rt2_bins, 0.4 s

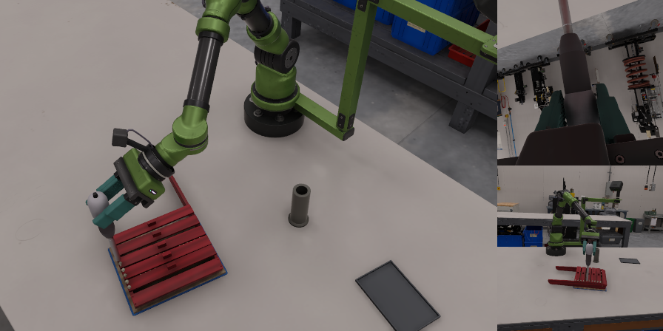R 585 144 210, 84 -21 -50, 25 97 0, 38. Camera 744 731 910, -45 -51 -73, -75 67 0

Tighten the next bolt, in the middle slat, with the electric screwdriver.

0 128 128 126 128 128 128 252
